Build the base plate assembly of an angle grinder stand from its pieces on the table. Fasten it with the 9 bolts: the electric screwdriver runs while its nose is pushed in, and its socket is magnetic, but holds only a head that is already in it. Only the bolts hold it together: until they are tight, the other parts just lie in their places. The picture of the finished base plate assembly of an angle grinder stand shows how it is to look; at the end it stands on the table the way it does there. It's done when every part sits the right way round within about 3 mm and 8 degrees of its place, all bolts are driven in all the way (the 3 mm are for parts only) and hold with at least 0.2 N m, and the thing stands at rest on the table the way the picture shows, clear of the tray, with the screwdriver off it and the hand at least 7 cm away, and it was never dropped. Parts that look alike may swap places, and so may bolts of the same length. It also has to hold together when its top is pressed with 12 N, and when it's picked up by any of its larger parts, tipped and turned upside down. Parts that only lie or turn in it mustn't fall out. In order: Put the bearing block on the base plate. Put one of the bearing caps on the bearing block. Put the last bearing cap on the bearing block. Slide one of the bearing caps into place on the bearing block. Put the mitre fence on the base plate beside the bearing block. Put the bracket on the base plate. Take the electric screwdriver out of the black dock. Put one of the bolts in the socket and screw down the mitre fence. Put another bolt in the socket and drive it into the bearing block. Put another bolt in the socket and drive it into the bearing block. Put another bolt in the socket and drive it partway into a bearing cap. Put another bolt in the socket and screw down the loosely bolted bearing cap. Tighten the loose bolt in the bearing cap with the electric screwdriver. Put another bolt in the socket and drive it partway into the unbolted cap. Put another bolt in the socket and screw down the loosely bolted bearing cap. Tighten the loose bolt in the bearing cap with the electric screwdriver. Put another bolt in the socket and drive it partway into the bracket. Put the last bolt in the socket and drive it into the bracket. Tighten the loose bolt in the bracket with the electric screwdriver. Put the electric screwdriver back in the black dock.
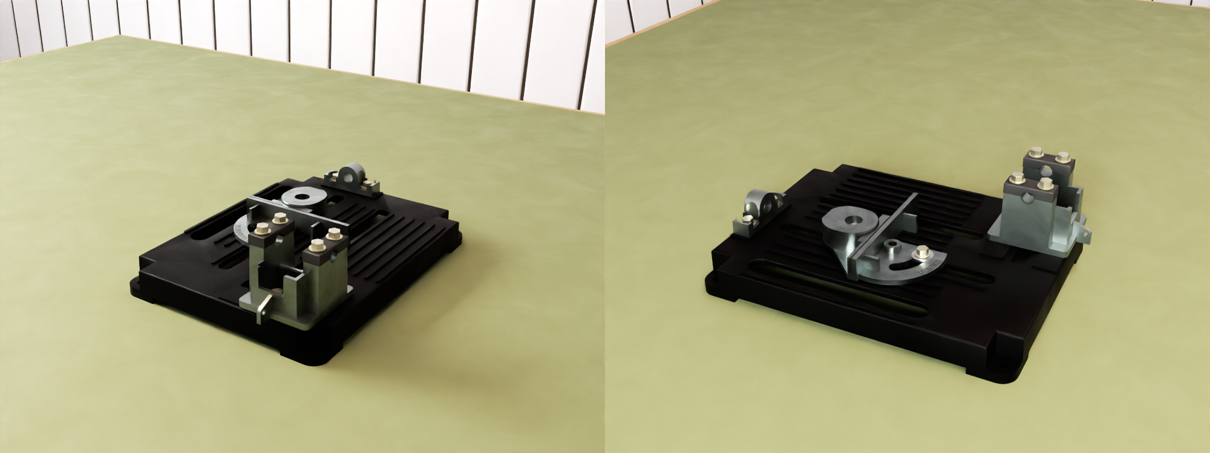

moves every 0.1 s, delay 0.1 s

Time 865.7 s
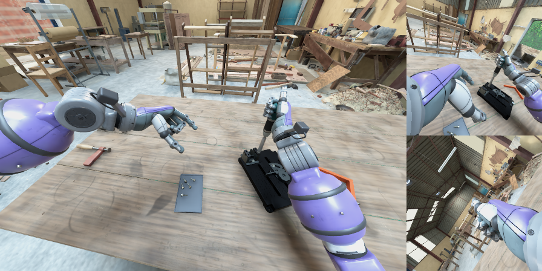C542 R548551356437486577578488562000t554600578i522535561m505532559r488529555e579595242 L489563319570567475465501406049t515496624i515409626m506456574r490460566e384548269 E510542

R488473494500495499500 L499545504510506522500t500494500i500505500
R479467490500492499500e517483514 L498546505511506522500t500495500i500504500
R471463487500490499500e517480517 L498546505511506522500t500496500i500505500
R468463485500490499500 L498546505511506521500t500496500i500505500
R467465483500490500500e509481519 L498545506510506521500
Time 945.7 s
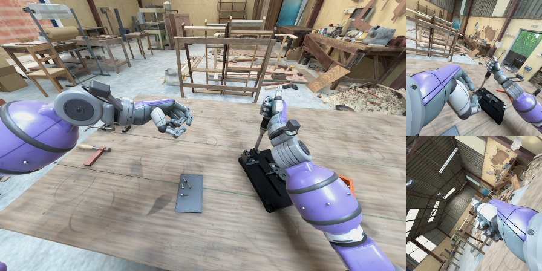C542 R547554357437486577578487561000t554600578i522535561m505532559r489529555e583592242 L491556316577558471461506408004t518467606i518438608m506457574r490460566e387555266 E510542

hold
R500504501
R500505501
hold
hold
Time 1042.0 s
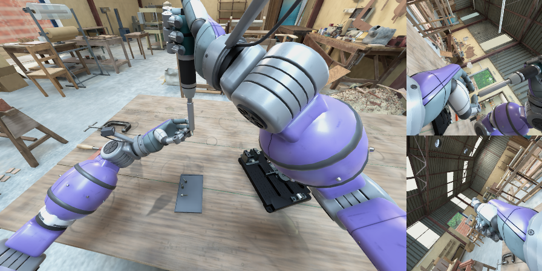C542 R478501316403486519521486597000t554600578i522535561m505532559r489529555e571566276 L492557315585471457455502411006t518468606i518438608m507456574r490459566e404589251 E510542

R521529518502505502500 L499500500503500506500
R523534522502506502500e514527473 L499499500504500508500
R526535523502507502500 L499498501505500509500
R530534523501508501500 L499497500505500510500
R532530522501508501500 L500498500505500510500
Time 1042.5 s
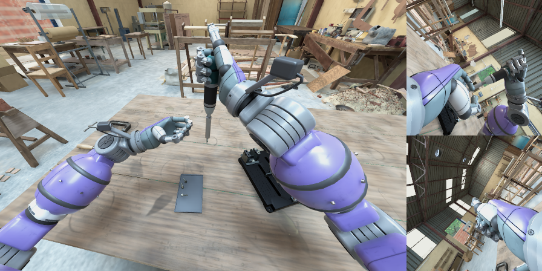C542 R491516328406482527530484594000t554600578i522535561m505532559r489529555e579578266 L491556319588484455455503411006t518468606i518438608m507456574r490459566e400584257 E510542

R534527523501509501500e509514476 L499498500505500511500
R535523522500510500500 L499498500505500511500
R537521521499511500500 L499498500505500510500
R539520521499512499500 L499498500505500510500e489480508
R540518520498512498500 L499498501505500510500
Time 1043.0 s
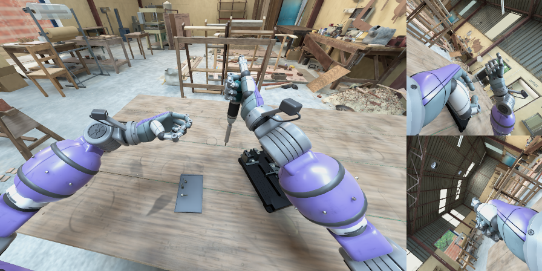C542 R510531337412480543546483587000t554600578i522535561m505532559r489529555e583587250 L491557315589505455455502411006t518468606i518438608m507456574r490459566e394575257 E510542

R541516518497513498500e507503489 L499498501505500510500
R539514515497512498500 L500498500506500511500
R533512510497510498500 L500498500506500511500
R522512506497508498500 L499498500505500510500
R512515504 L499498500505500510500
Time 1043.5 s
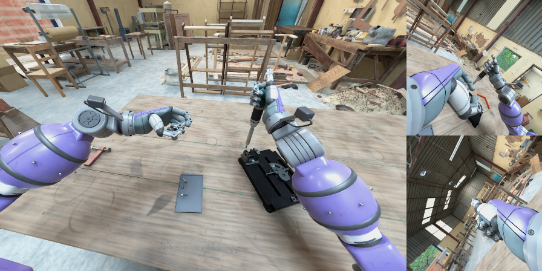C542 R531539350422485561563485576000t554600578i522535561m505532559r489529555e586588247 L490555319586527456454502411006t518468606i518438608m507456574r490459566e389564265 E510542

R505516502499502499500 L500499500505500510500
R502515500 L500498500505500510500
R500510499 L500498500505500511500
L500499500505500511500
L500498500505500510500
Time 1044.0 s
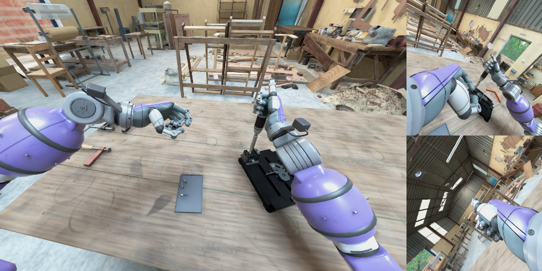C542 R535547351425487565566486574000t554600578i522535561m505532559r489529555e584591243 L490556319579547460454502411006t518468606i518438608m507456574r490459566e387557269 E510542

L500498500506500510500
L500498499506500510500
L500498500505500510500
L501498500505500510500
R500500500 L501499499505500511500
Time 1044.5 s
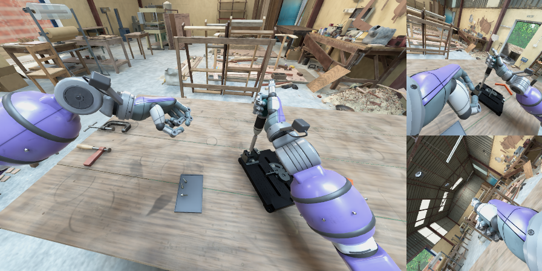C542 R535548347425487565566486574000t554600578i522535561m505532559r489529555e584592239 L490556316569564465453502412006t518468606i518438608m507456574r490459566e388554269 E510542

L500499499505500510500
L500499500504500508500
L500499500502500505500
hold
hold
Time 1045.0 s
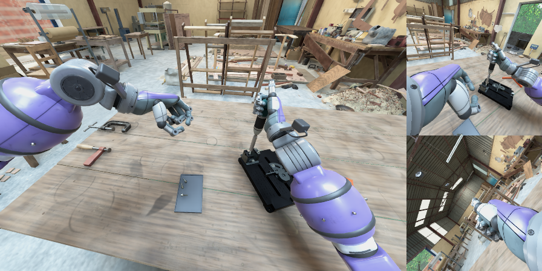C542 R535548347425487564566486574000t554600578i522535561m505532559r489529555e584592239 L489556316558576471453501412006t518468606i518438608m507456574r490459566e390552274 E510542

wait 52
R499500500
R498502500
R498504500
R499502500
hold
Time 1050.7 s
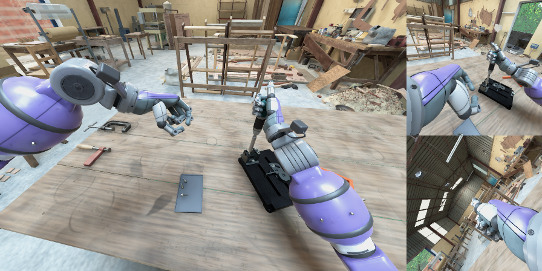C542 R534549347425487564566486574000t554600578i522535561m505532559r489529555e583593239 L489556316557576471453501412006t518468606i518438608m507456574r490459566e390552274 E510542

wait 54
R500500501
R500502501
R499503501
R499503500
R500503500
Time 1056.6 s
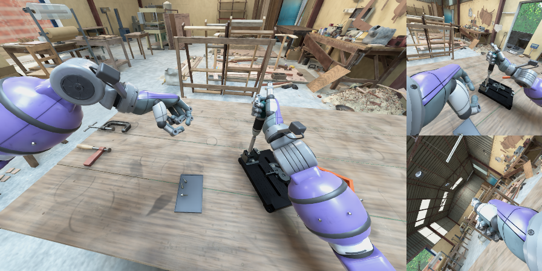C542 R534550348425487564566486574000t554600578i522535561m505532559r489529555e582593239 L489556316557576471453501412006t518468606i518438608m507456574r490459566e390552274 E510542

R500504500
R500505500
R500499500
hold
hold
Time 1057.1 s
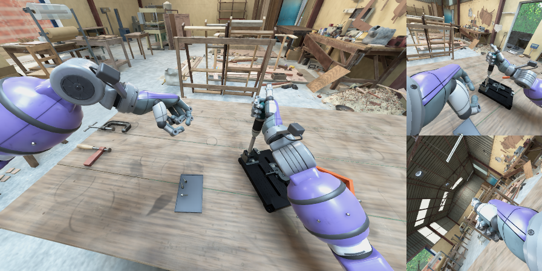C542 R534550348425487564566485574000t554600578i522535561m505532559r489529555e583593239 L489556316557576471453501412006t518468606i518438608m507456574r490459566e391552274 E510542

R500500500
hold
hold
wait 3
R500498500
R499496500
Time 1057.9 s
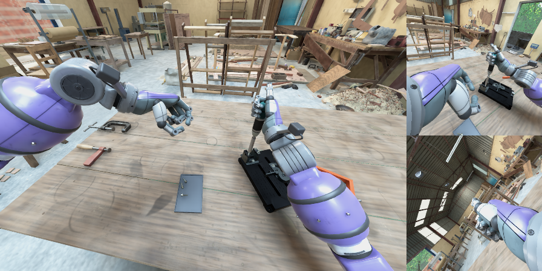C542 R534550348425487564566486574000t554600578i522535561m505532559r489529555e582594239 L489556316557576471453501412006t518468606i518438608m507456574r490459566e390552274 E510542

R499496499
hold
hold
hold
hold
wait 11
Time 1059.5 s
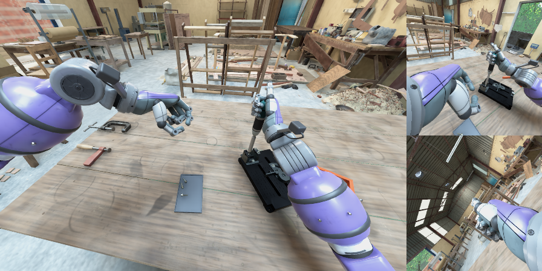C542 R534549348425487564566486574000t554600578i522535561m505532559r489529555e582593239 L489556316557576471453501412006t518468606i518438608m507456574r490459566e390552274 E510542

hold
hold
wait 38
R501500501
R501501501
R500501500
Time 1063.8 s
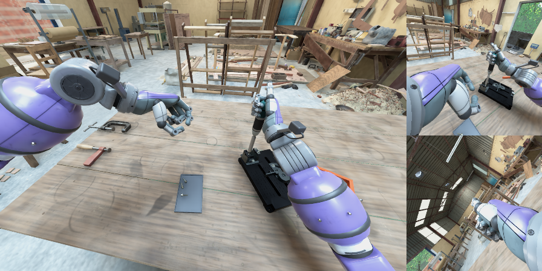C542 R534549348425487564566486574000t554600578i522535561m505532559r489529555e582593239 L489556316557576471453501412006t518468606i518438608m507456574r490459566e390552274 E510542

R500502499
R500502500
R500503500
R500504500
R500504500
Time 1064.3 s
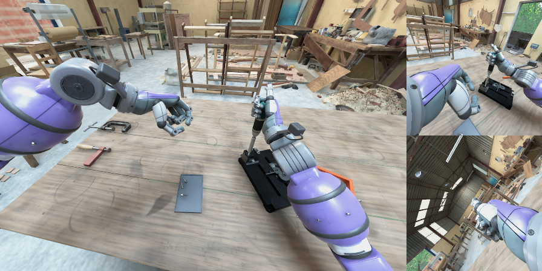C542 R534550348425487564566486574000t554600578i522535561m505532559r489529555e582594238 L489556316557576471453501412006t518468606i518438608m507456574r490459566e390552274 E510542

R499503500
R499503500
R500502499
R500501499
R500501499
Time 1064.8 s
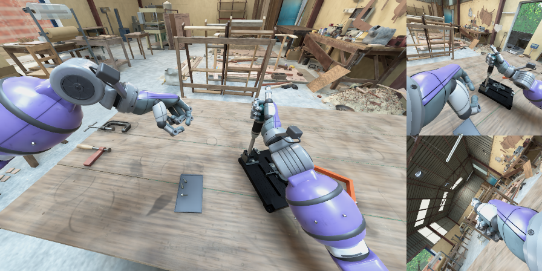C542 R534553348425487564566486574000t554600578i522535561m505532559r489529555e581595237 L489556316557576471453501412006t518468606i518438608m507456574r490459566e390552274 E510542

hold
R500501500
hold
R501500500
R501500500
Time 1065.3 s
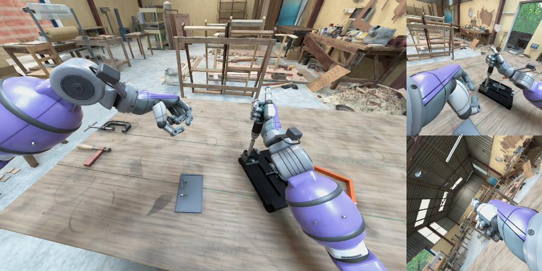C542 R534553348425487564566486574000t554600578i522535561m505532559r489529555e581595237 L489556316557576471453501412006t518468606i518438608m507456574r490459566e390552274 E510542

hold
R500501500
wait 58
R500501500
R500502500
R500503500
R500503500
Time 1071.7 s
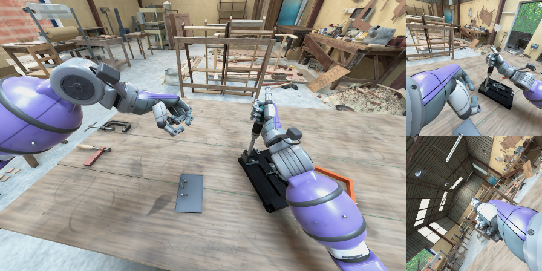C542 R534554348425487564566485574000t554600578i522535561m505532559r489529555e581595237 L489556316557576471453501412006t518468606i518438608m507456574r490459566e391552274 E510542

R500503500
R500504501
hold
R501504500
R501504500
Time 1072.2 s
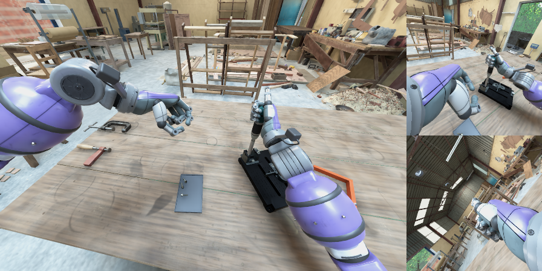C542 R534554348425488564566485574000t554600578i522535561m505532559r489529555e581595237 L489556316557576471453501412006t518468606i518438608m507456574r490459566e391552274 E510542

hold
R500504501
hold
R501504501
hold
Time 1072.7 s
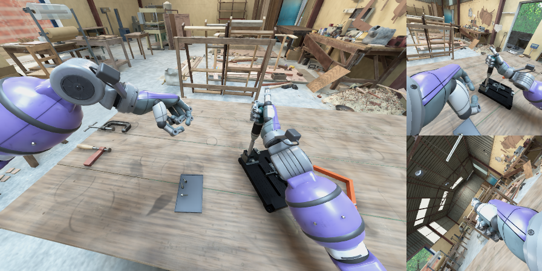C542 R534555348424488564566485574000t554600578i522535561m505532559r489529555e581595237 L489556316557576471453501412006t518468606i518438608m507456574r490459566e391552274 E510542

hold
hold
hold
hold
hold
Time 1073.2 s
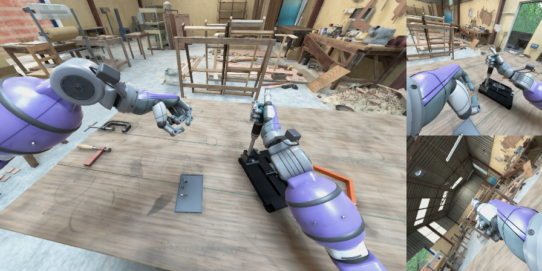C542 R534555348424488564566485574000t554600578i522535561m505532559r489529555e581595237 L489556316557576471453501412006t518468606i518438608m507456574r490459566e391552274 E510542

hold
hold
hold
hold
hold
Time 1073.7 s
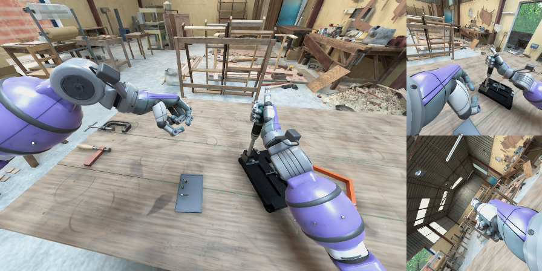C542 R534555348424488564566485574000t554600578i522535561m505532559r489529555e581595237 L489556316557576471453501412006t518468606i518438608m507456574r490459566e391552274 E510542

hold
hold
hold
hold
hold
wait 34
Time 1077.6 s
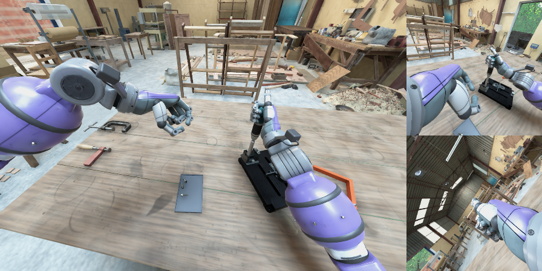C542 R534555348425488564566485574000t554600578i522535561m505532559r489529555e581595237 L489556316557576471453501412006t518468606i518438608m507456574r490459566e391552274 E510542

hold
hold
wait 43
R500499500 L500506501501502501500
R500495500 L499514502503505502500t500499500i500501500
R500492500500500500500 L499525503505510504500t500498499i500502499m500500499
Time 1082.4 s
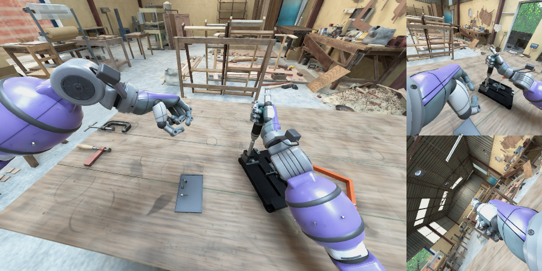C542 R534555348425488565566485574000t554600578i522535561m505532559r489529555e581595237 L489557316557577470452502412006t518468606i518438608m507456574r490459566e391552274 E510542

R500488500 L498534503506514506500t500495498i500504498m500500497r500500498
R498483499500499499500 L498542503508517507500t501493497i501506497r500500497
R495479498 L498547504509519507500t500501501i500499501m499500500r500501500
R489471494500496499500e513485514 L497550506509519508500m499500502r500500502
R480464490500493500500e516480518 L496552508510519508500m500500502
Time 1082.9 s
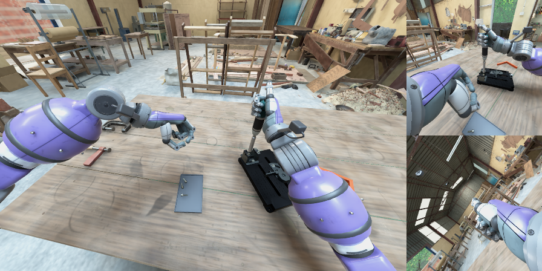C542 R533548347424488564565485574000t554600578i522535561m505532559r489529555e583593240 L488576318540586468431505428000t518463604i519443606m506456572r490460564e393559274 E510542

R474461487499492500500 L494552508510519508500r500500501
R472463486499492499500 L493550508509519508500m500500501
R469465485500492499500 L492547509509518508500
R465465483500491500500e497484525 L491546509509518508500
R464468481500491500500 L491541509507515506500
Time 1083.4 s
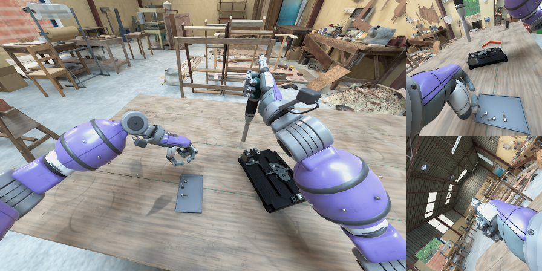C542 R519529340416487553554486583000t554600578i522535561m505532559r489529555e587584251 L484604323516595473409504458004t518467606i518439608m506456574r490460566e401567276 E510542

R464471480500492499500e491485525 L491535508506511504500
R464473481500492499500 L493528506504506503500
R463472481500491500500e485484526 L497521503
R462474481500491500500 L499512501
R461476480500491499500e479483524 L500505500
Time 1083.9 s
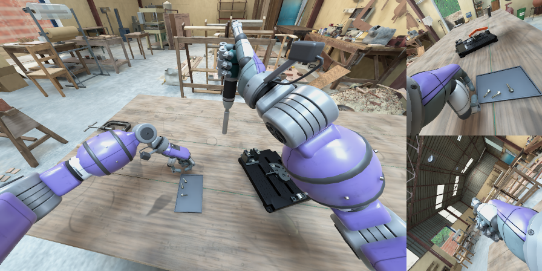C542 R499512333409486539541486590000t554600578i522535561m505532559r489529555e580575268 L479621330505598479403500474004t518467606i518439608m506456574r490460566e406571281 E510542

R460478479500490499500 L500501500
R462481480500490500500e479484519
R469486484500491500500e488484516
R478491488500492499500e499482512
R487495493500495499500e503485507
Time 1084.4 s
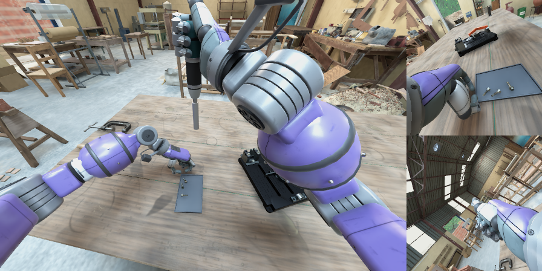C542 R479502319404486523525486596000t554600578i522535561m505532559r489529555e569568276 L479624327505598479403500474004t518467606i518439608m506456574r490460566e406573277 E510542

R496497497
hold
hold
hold
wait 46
L501500496500501500500
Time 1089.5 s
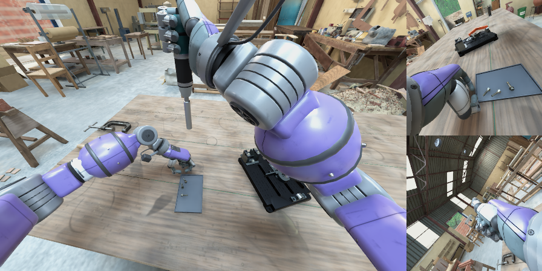C542 R475501317403486519521486597000t554600578i522535561m505532559r489529555e569565277 L479624327505598480403500474004t518467606i518439608m506456574r490460566e406573277 E510542

L502501490501502500500
L503503486501503500500
L503504487500503500500
L502506490500502500500
L501508495
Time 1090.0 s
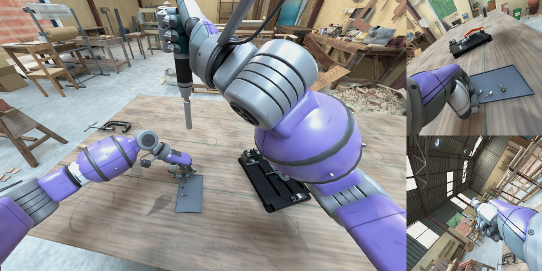C542 R475501317403486519521486597000t554600578i522535561m505532559r489529555e569565277 L481625321504598480402500478004t518467606i518439608m506456574r490460566e404573275 E510542

L500507498
hold
L500501500
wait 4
L501500500
L501501500
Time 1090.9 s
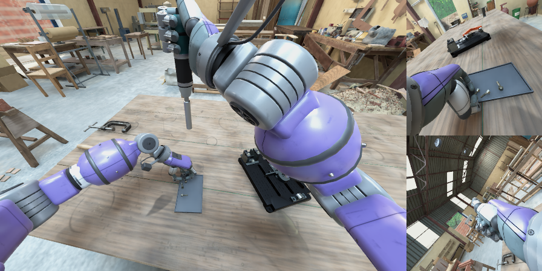C542 R475501317403486519521486597000t554600578i522535561m505532559r489529555e569565277 L481627320504598480402500478004t518467606i518439608m506456574r490460566e404574274 E510542

hold
L500502500
hold
L499502500
hold
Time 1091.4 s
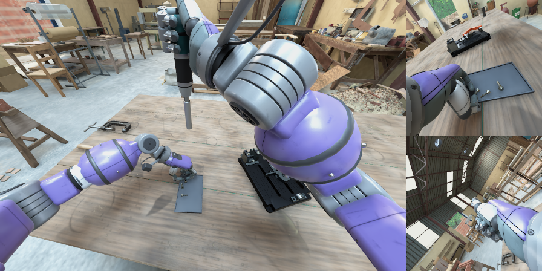C542 R475501317403486519521486597000t554600578i522535561m505532559r489529555e569565277 L481628321504598480402500479003t518466606i518439608m506456574r490460566e405574274 E510542

L500500500
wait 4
Lt499501501
hold
hold
Lt500499500
Lt500497499i500503499m500500499r500500499
Lt501495498i501505498m500500497r500500497
Lt501494497i501506497
L500500499m500500497r500500497
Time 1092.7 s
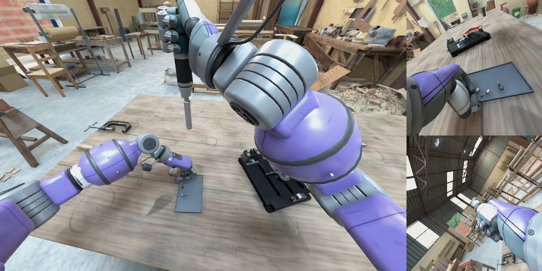C542 R475501317403486519521486597000t554600578i522535561m505532559r489529555e569565277 L481628321504598480402500478000t518464606i519442607m506456573r490460565e405574274 E510542

Lt500497499m500500497r500500497
Li500502500m500500497r500500497
Lt500498500m500500497r500500497
L501500500t499504503i499497503m500500505r500500505
L502499499
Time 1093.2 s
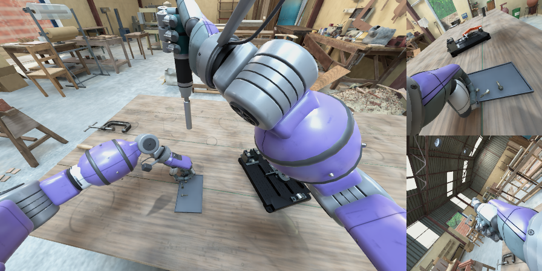C542 R475501317403486519521486597000t554600578i522535561m505532559r489529555e569565277 L481628320504598480402500478000t518459604i519446605m506456568r490460560e405574274 E510542

L504499498
L505500497
L504501498t500502501m500500501
hold
hold
